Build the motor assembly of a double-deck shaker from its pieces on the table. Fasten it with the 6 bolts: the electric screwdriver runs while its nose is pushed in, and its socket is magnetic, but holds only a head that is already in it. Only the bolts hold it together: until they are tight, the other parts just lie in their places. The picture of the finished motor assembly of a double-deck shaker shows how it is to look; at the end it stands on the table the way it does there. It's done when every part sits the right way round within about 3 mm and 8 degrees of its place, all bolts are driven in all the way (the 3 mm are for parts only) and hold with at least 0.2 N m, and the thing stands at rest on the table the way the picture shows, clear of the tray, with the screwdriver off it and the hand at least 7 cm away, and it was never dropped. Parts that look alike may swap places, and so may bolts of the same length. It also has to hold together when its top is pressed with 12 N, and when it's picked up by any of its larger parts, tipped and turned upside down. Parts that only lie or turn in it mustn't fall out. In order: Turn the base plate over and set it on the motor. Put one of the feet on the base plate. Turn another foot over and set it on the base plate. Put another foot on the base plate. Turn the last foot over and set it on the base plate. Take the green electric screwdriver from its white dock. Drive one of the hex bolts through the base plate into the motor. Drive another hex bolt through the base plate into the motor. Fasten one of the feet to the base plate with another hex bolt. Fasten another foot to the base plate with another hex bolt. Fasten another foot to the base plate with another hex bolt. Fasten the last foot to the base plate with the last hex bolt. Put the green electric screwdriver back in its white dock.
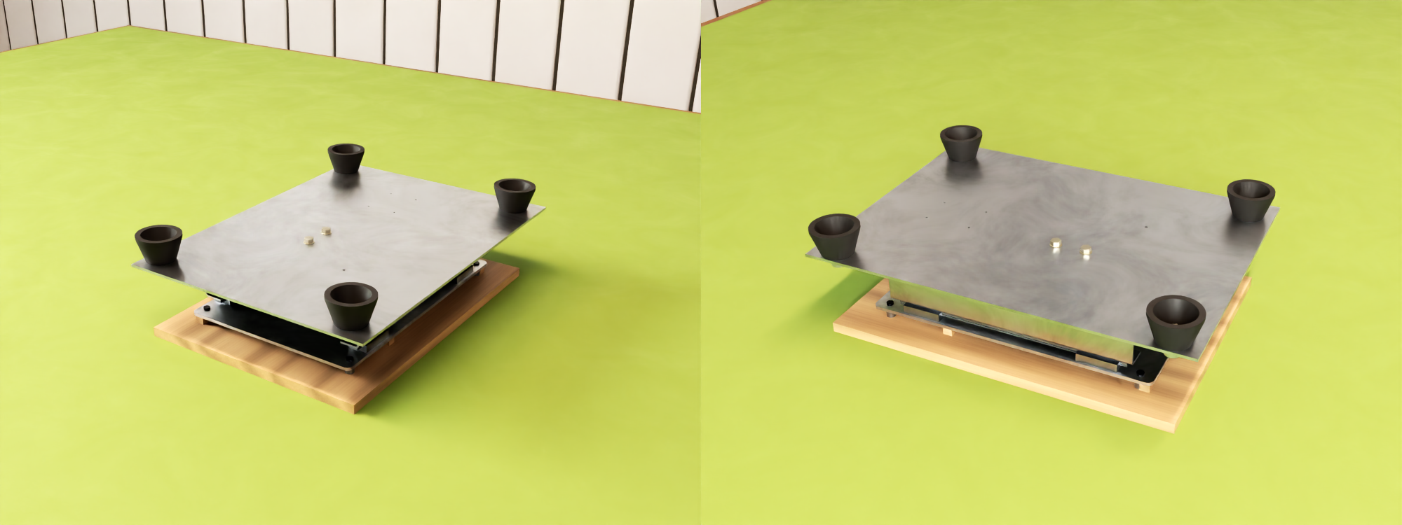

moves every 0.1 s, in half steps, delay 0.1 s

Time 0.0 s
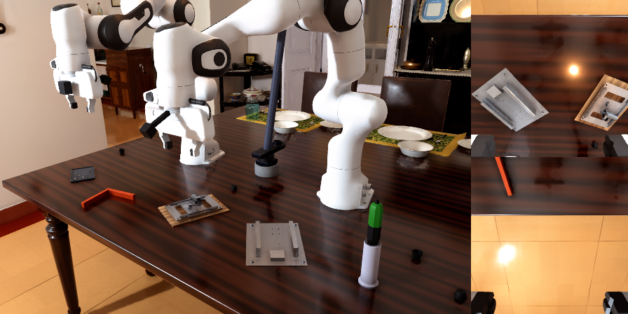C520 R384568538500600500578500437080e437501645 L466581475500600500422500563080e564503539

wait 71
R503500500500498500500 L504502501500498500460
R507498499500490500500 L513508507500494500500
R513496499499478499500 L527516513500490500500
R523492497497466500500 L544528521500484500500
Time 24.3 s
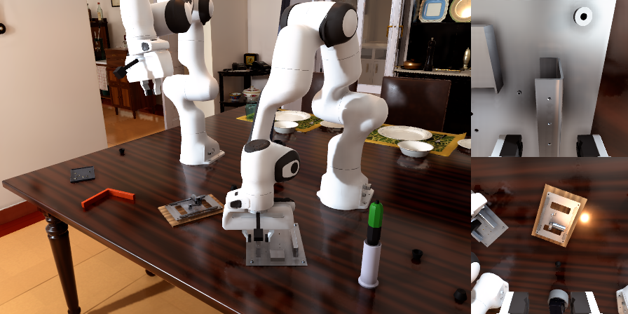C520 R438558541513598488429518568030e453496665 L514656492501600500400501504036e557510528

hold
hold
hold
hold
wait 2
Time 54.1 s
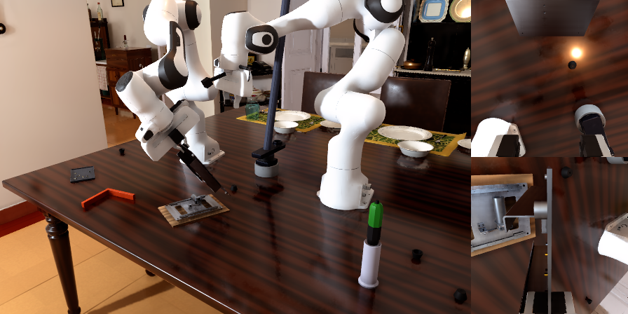C520 R459606548552581527571442539001e443503638 L497574568491600495452500588044e619506590

R500536500
R500522500
hold
hold
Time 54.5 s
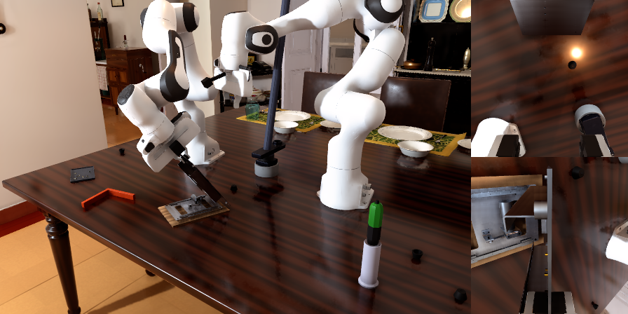C520 R459614548551581528571442539001e441506634 L497574568491600495452500588044e619506590

R499496501
hold
hold
hold
hold
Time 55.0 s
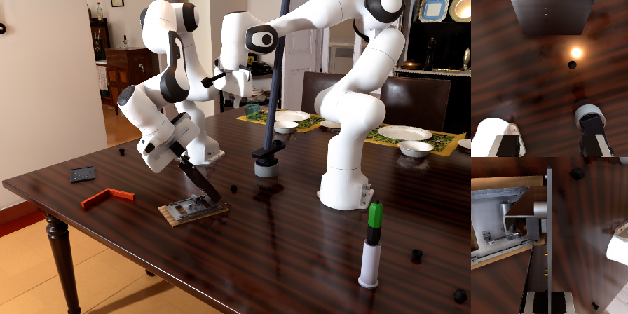C520 R459614548551581528571442539001e441506634 L497574568491600495452500588044e619506590

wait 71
R501500499
R504504499500500497500
R506508500499500499500
R503508500
R500506500
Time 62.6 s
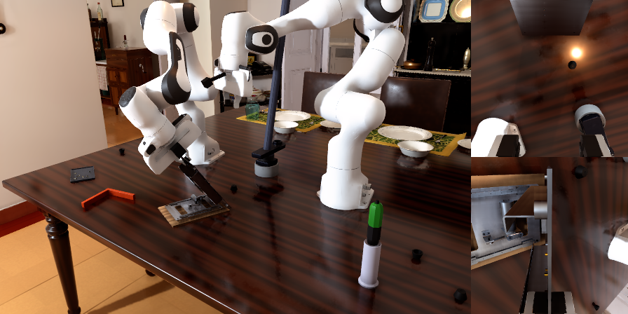C520 R460616548551582527572443539001e441506633 L497574568491600495452500588044e619506590

R500504500
R496504499503502494500
R490504496506502491500
R480508492508500486500
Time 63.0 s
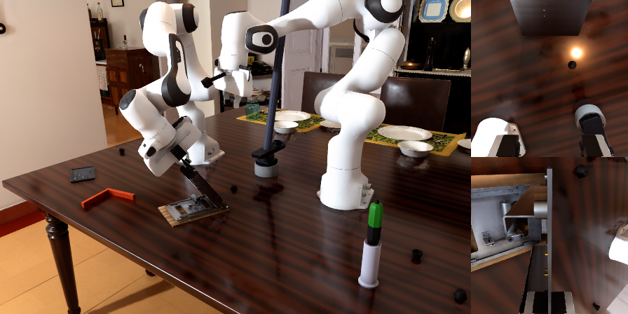C520 R459618548552581527571441539001e441506632 L497574568491600495452500588044e619506590

R475514486511500477500
R469520483515500473500
R469524483514500472500
R475522486513500476500
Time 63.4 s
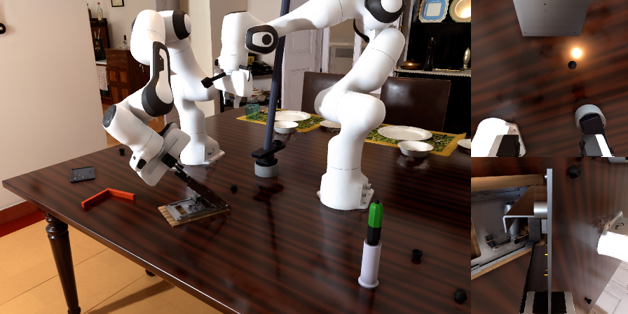C520 R454621545563570534561428533001e434513625 L497574568491600495452500588044e619506590

R480516489510502482500
R489510494506502489500
hold
R500500500501500499540
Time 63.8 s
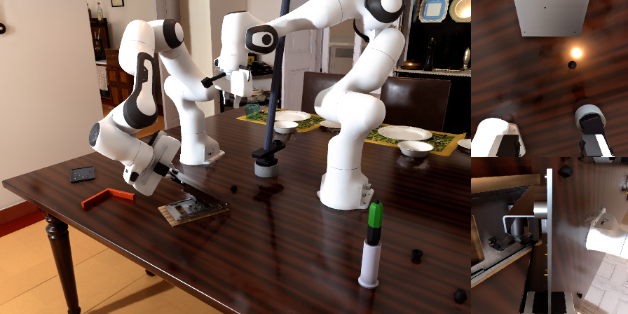C520 R450624543570560537553420529001e428520619 L497574568491600495452500588044e619506590

R500498500501500499540
R500498500501500499540
R500500500501500499540
R501500501501500499540
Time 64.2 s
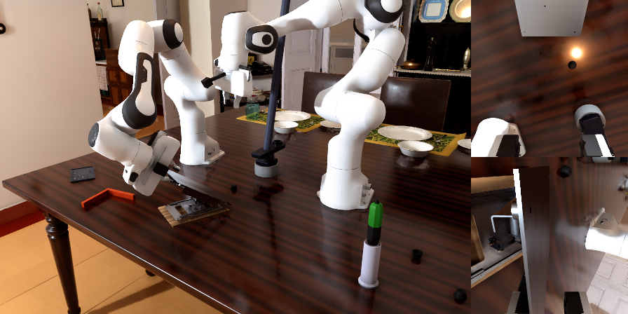C520 R450624543571560538553420529028e427521618 L497574568491600495452500588044e619506590

R501500501500500500540
R500500500500500500539
hold
hold
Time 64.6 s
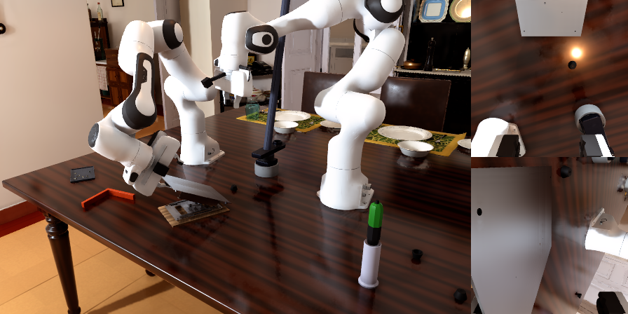C520 R450624543571560538552420528077e427521618 L497574568491600495452500588044e619506590

hold
R499504499
R493514496
R489524492
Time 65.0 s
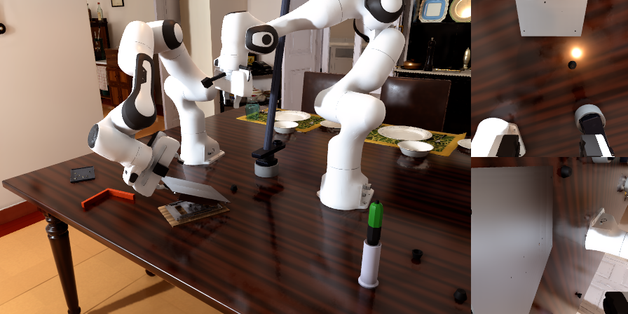C520 R450625543571560538552420528080e427521618 L497574568491600495452500588044e619506590

R486530492
R487532493
R487536493
R489536492
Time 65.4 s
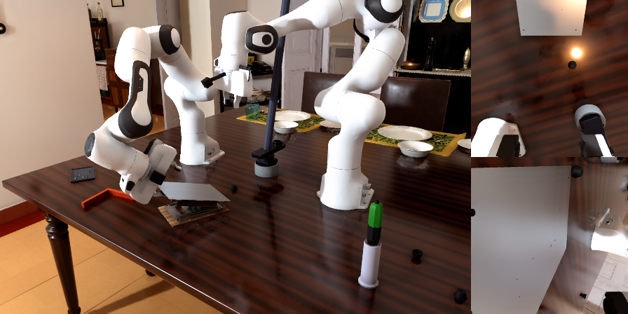C520 R447631541571560538552420528080e425525615 L497574568491600495452500588044e619506590

R490536493
R493532496
R494530497
R496522499
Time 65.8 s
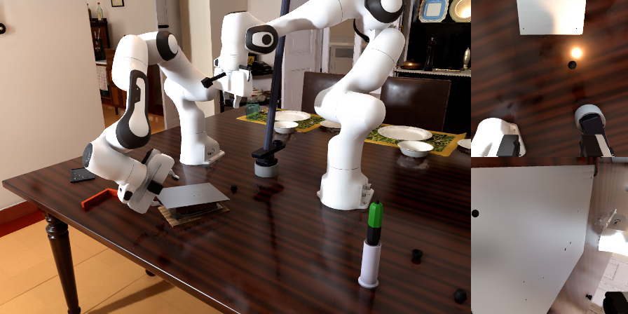C520 R445639540571559538552420528080e423530612 L497574568491600495452500588044e619506590

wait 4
R500500500
hold
hold
hold
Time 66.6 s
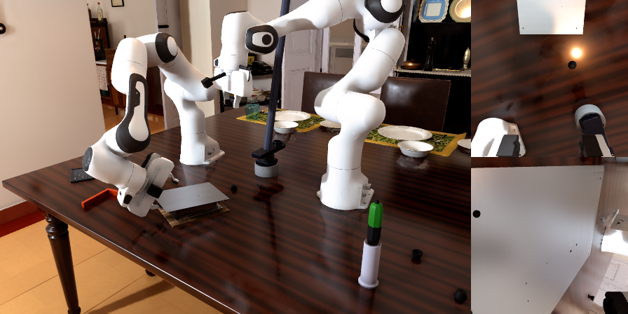C520 R445641540571560538552420528080e423532611 L497574568491600495452500588044e619506590

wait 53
R499500499
R496502499
R493504496
R493506496
R493506496
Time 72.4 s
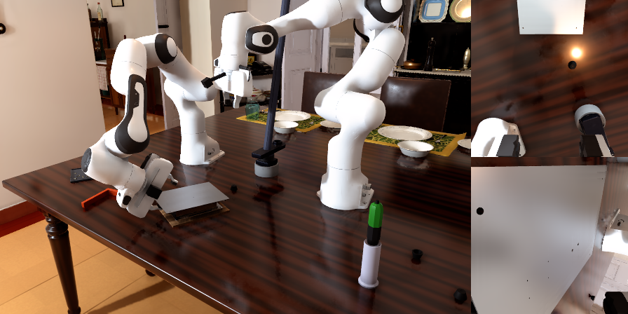C520 R444642539571559538552420528080e422533610 L497574568491600495452500588044e619506590

R494506497499500504500
R497506500494500511500
R503508500489500523500
R504510501485500527500
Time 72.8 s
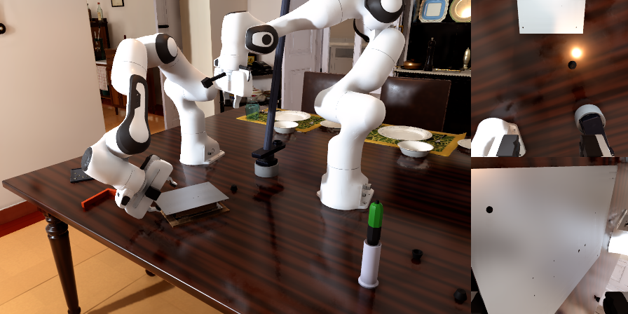C520 R443643539568564536557423530080e423533610 L497574568492600495452500588044e619506590

R504510501485500527500
R500508503487500521500
R504502501493500513500
R504500501
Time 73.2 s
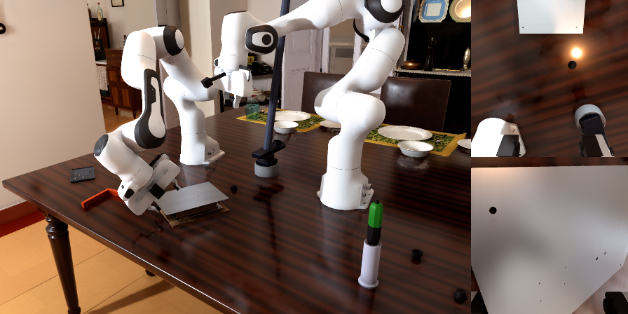C520 R443645539556578529568437537080e428526613 L497574568492600495452500588044e619506590

R506502503
R506500503
R508500503
R508500503
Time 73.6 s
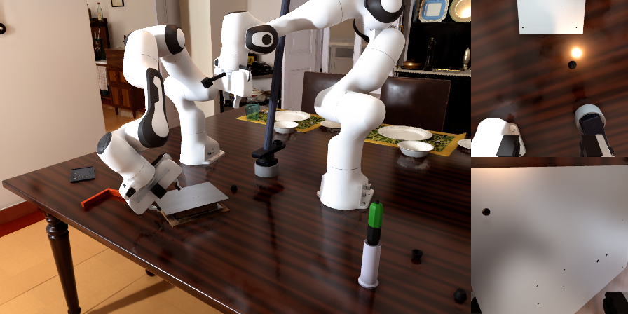C520 R444645539555579529569438537080e429525614 L497574568492600495452500588044e619506590

R510500504
R506498503
hold
R503500500
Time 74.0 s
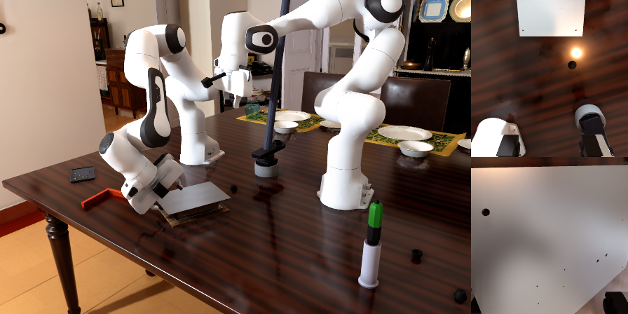C520 R446645540555578529569438537080e430524614 L497574568491600495452500588044e619506590

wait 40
R501498501
hold
R503498500
hold
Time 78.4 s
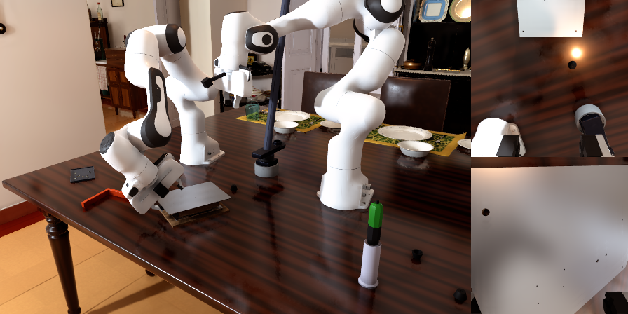C520 R446645540555578529569438537080e430524614 L497574568491600495452500588044e619506590

hold
R500500500
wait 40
R497500497
R493500496
R484498493
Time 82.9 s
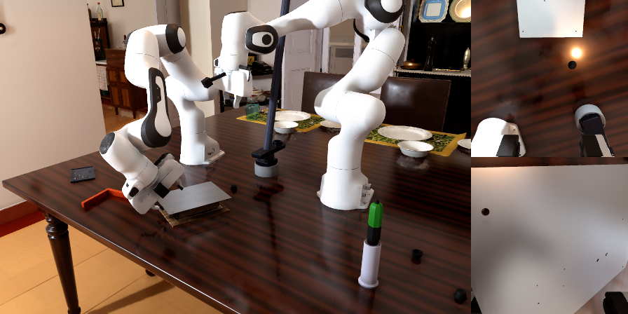C520 R446645540555578529569438537080e430524614 L497574568491600495452500588044e619506590

R479494490
R480476489
R486454492
R491438494
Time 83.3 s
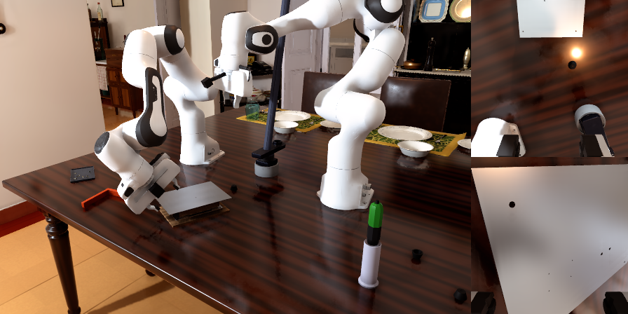C520 R443643538555578529569438537080e429525614 L497574568492600495452500588044e619506590

R494434497
R497444497
R497460500
R499480501
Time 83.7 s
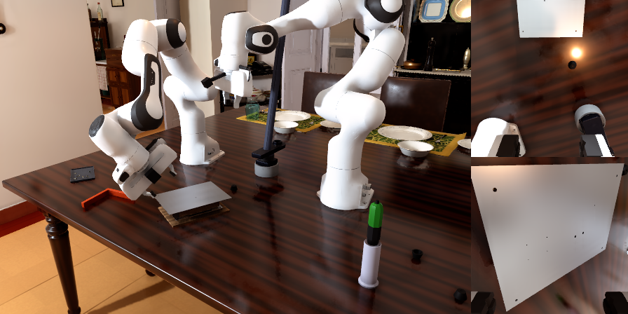C520 R441630537555579529569438537080e430519619 L497574568491600495452500588044e619506590

hold
hold
hold
hold
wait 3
